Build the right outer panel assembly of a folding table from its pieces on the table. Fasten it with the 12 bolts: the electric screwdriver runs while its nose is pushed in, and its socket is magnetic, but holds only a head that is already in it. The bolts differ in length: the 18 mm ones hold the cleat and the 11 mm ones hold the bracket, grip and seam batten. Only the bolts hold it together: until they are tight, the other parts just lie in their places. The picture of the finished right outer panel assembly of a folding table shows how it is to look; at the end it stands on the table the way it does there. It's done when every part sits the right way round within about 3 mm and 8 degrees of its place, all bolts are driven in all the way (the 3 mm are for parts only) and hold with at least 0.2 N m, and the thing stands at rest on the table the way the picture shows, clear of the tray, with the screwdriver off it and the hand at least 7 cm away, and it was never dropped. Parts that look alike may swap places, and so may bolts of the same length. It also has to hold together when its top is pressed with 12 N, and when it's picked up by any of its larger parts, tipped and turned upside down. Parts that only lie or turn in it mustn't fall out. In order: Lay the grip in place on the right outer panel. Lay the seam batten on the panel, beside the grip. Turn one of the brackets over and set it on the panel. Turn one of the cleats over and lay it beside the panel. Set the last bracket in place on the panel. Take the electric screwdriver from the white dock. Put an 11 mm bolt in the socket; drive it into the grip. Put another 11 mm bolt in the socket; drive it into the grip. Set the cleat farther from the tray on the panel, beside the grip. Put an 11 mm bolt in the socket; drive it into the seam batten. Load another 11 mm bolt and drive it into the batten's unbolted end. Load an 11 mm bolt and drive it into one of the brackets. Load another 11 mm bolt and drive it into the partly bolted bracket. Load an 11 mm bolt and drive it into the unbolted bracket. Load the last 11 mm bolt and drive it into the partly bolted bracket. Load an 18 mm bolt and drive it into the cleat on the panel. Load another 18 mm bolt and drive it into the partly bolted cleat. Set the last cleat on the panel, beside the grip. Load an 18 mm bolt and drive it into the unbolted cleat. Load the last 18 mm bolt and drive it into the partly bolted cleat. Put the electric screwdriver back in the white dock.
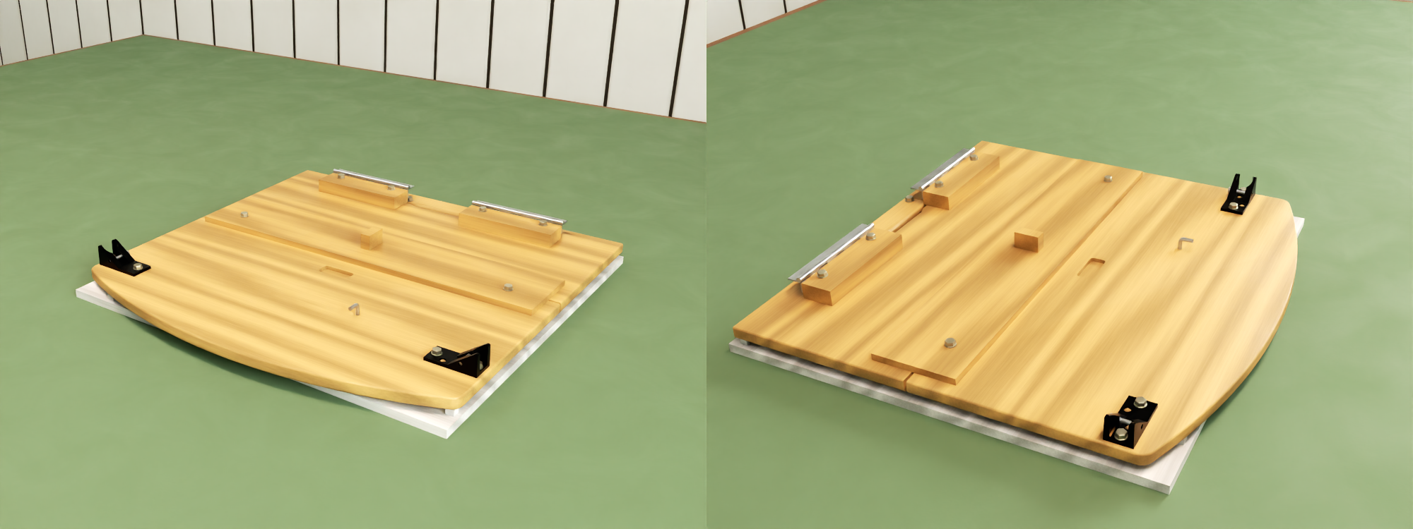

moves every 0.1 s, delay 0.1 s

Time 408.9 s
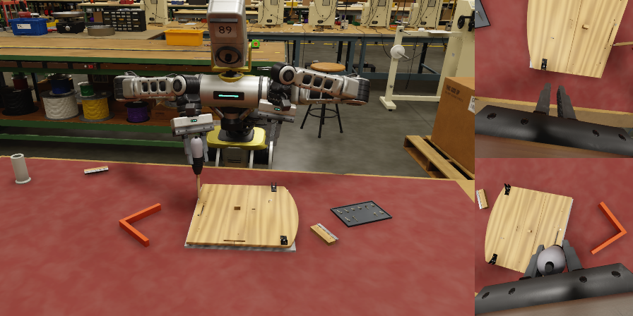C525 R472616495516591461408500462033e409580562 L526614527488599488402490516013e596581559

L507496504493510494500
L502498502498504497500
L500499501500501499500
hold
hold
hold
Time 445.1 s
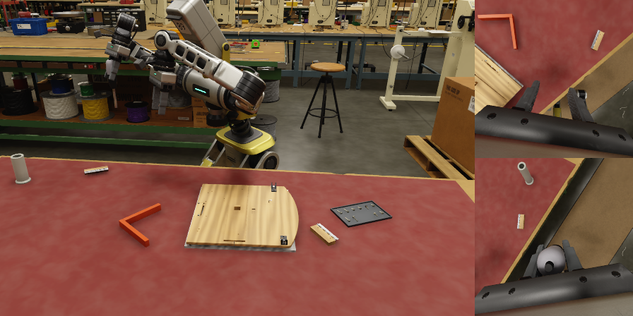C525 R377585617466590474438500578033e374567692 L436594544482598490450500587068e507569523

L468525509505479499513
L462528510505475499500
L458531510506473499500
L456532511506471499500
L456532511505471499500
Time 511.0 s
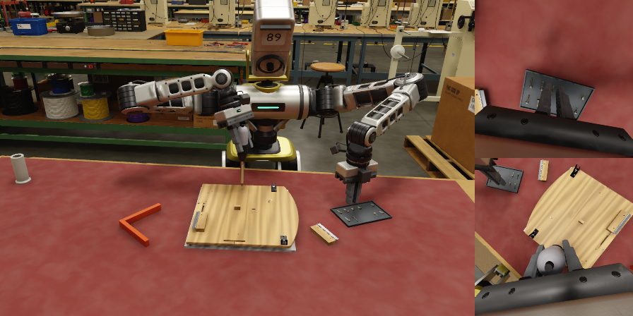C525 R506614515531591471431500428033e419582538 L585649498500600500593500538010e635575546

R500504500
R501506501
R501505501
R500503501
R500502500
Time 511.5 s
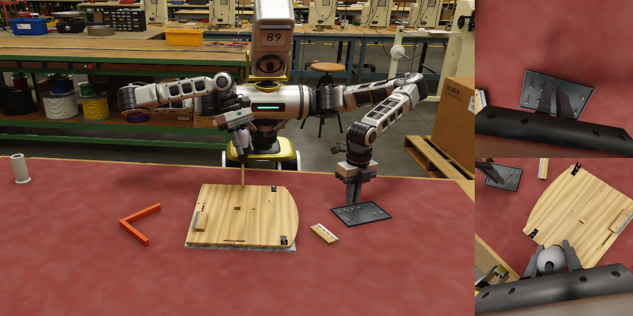C525 R506617516531591471431500428033e419583538 L585649498500600500593500538010e635575546

R500502500
hold
R500501500e499497501
hold
R501500500
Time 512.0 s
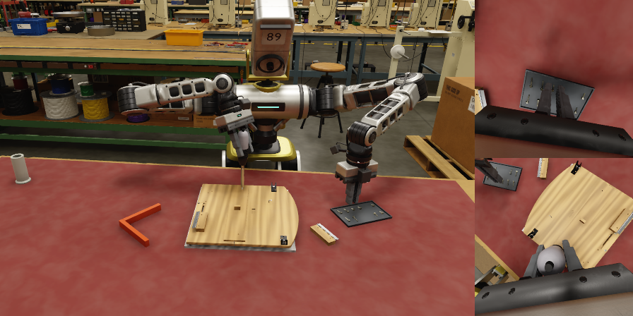C525 R506618516531591471431500428033e419583538 L585649498500600500593500538010e635575546

R501501501
hold
hold
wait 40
R500502500
R500506500
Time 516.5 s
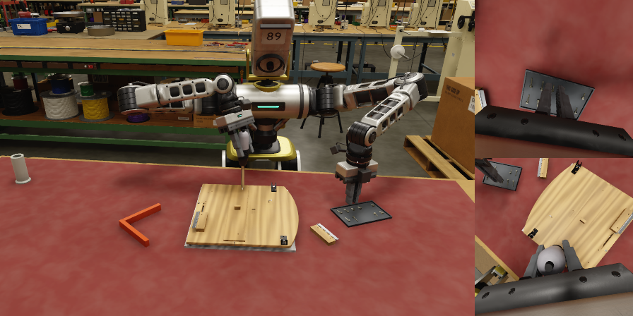C525 R506619516531591471431500428033e419583538 L585649498500600500593500538010e635575546

R500507500
R500506500
R500505500
hold
R500505500
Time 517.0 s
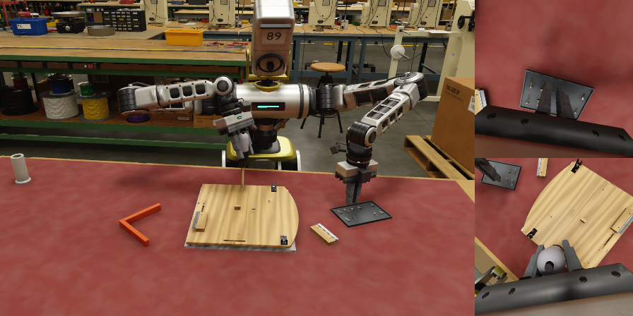C525 R506620516531591471431500428033e419584538 L585649498500600500593500538010e635575546

R500506500
hold
hold
hold
hold
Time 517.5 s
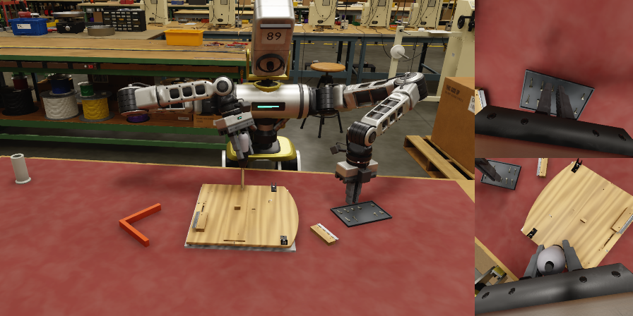C525 R506620516531591471431500428033e419584538 L585649498500600500593500538010e635575546

hold
Re503520493
hold
R500506500
hold
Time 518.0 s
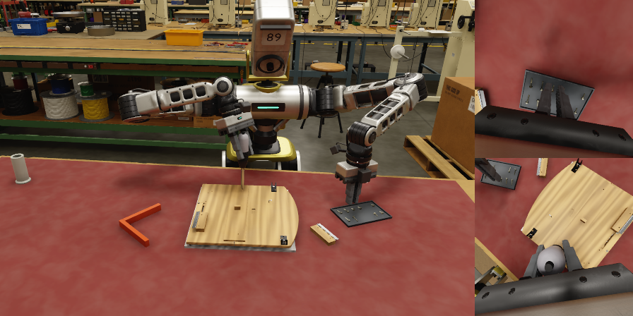C525 R506620516531591471431500428033e420588536 L585649498500600500593500538010e635575546

hold
hold
hold
R500506500
hold
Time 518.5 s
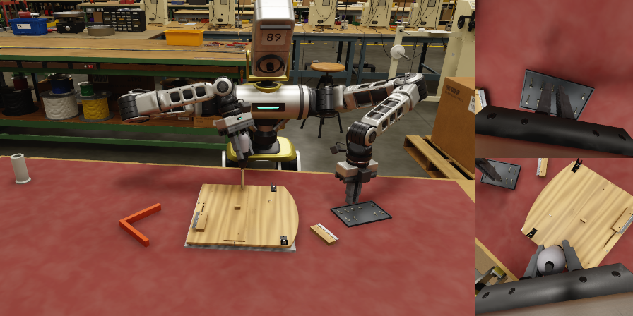C525 R506621516531590470431500428033e420589536 L585649498500600500593500538010e635575546

hold
hold
hold
hold
hold
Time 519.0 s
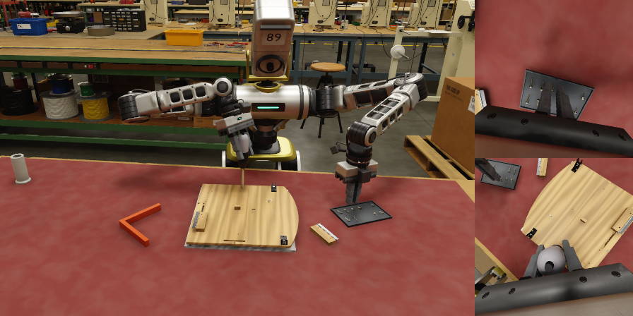C525 R506621516531590471431500428033e419589536 L585649498500600500593500538010e635575546

hold
R501506500
hold
hold
hold
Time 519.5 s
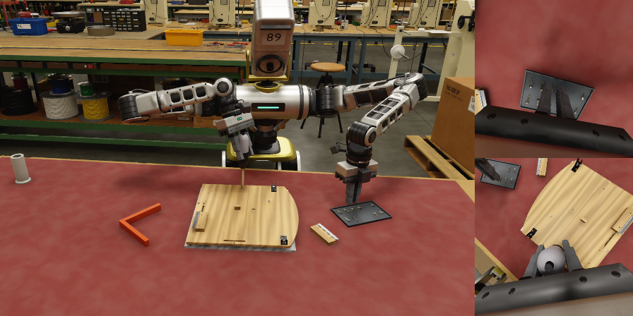C525 R506621516530591470431500428033e420589536 L585649498500600500593500538010e635575546

hold
R500506500
hold
hold
hold
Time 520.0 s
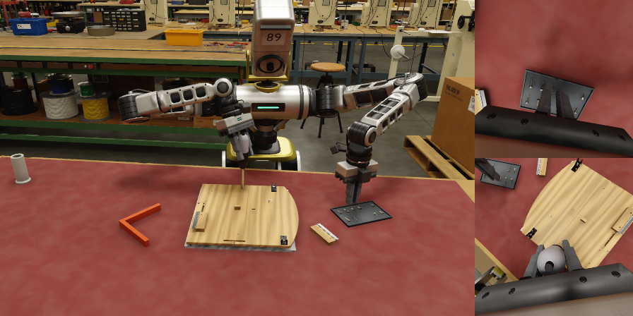C525 R506621516531591471431500428033e420589536 L585649498500600500593500538010e635575546

L500501500
L500503500500501500500
R500506500 L501508500500502500500
L501511500500503500500
L500511499500503500500
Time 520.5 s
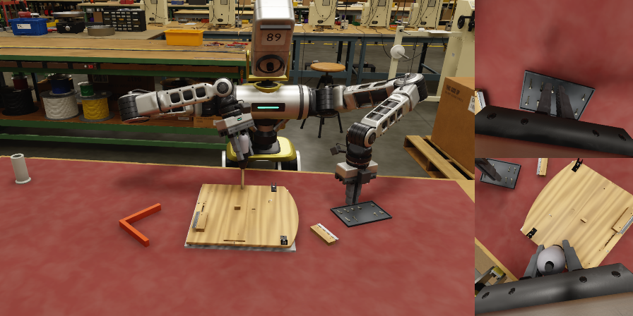C525 R506621516531590471432500427033e419589536 L585651498500600500593500536010e635576546

L500510499
L500507500
L500503500
hold
L500502500500500500497
